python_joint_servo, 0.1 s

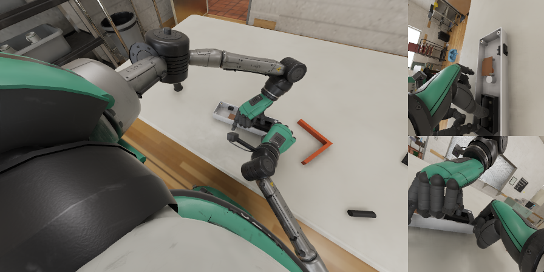R joints 14 15 -58 115 -50 -75 77, 447 13 34, 53 5 -85, 83 -22 50, 0, tips 21 44 80, 17 51 125, 6 43 74, -10 40 66, -22 38 60. L joints 85 23 -95 77 -81 108 4, 438 101 30, -15 -23 -96, 69 -73 6, 69, tips 16 9 122, 16 -106 124, 6 -44 74, -10 -40 66, -21 -39 59. Torso joints 220. Base. Head 35 54. Camera 121 42 492, 35 34 -87, 57 -82 -9
right.servo_j([0.237, 0.254, -1.007, 2.004, -0.871, -1.312, 1.343])
right.gripper.move(0.000)
right.move_thumb(0.021, 0.044, 0.080)
right.move_index(0.017, 0.051, 0.125)
right.move_middle(0.006, 0.043, 0.074)
right.move_ring(-0.010, 0.040, 0.066)
right.move_little(-0.022, 0.038, 0.060)
left.servo_j([1.488, 0.397, -1.665, 1.336, -1.422, 1.890, 0.075])
left.gripper.move(0.069)
left.move_thumb(0.016, 0.009, 0.122)
left.move_index(0.016, -0.106, 0.124)
left.move_middle(0.006, -0.044, 0.074)
left.move_ring(-0.010, -0.040, 0.066)
left.move_little(-0.021, -0.039, 0.059)
torso.move(0.220)
base.move(0.000, 0.000, 0.000)
head.move(0.617, 0.943)

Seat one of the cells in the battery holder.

right.servo_j([0.238, 0.252, -1.006, 1.995, -0.863, -1.312, 1.341])
right.move_thumb(0.021, 0.045, 0.081)
right.move_index(0.016, 0.052, 0.125)
right.move_middle(0.006, 0.043, 0.075)
right.move_little(-0.022, 0.038, 0.059)
left.servo_j([1.500, 0.389, -1.682, 1.324, -1.410, 1.884, 0.067])
left.gripper.move(0.067)
left.move_thumb(0.014, 0.007, 0.123)
left.move_middle(0.006, -0.043, 0.074)
left.move_ring(-0.010, -0.040, 0.065)
left.move_little(-0.021, -0.038, 0.059)
head.move(0.615, 0.943)
